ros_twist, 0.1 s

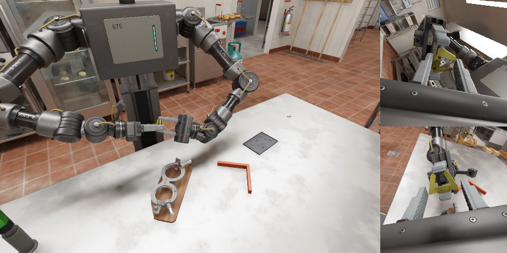R 404 -13 194, -3 97 -24, 87 14 48, 60. L 399 3 198, -9 -91 41, -49 40 77, 38. Base. Camera 1018 -119 642, -75 29 -59, 38 93 -2

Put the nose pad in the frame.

right_twist: {linear: {x: 0.000, y: 0.000, z: 0.000}, angular: {x: 0.00, y: 0.00, z: 0.00}}
right_gripper: {position: 0.055}
left_twist: {linear: {x: 0.000, y: 0.000, z: 0.000}, angular: {x: 0.00, y: 0.00, z: 0.00}}
left_gripper: {position: 0.032}
cmd_vel: {linear: {x: 0.000, y: 0.000}, angular: {z: 0.00}}
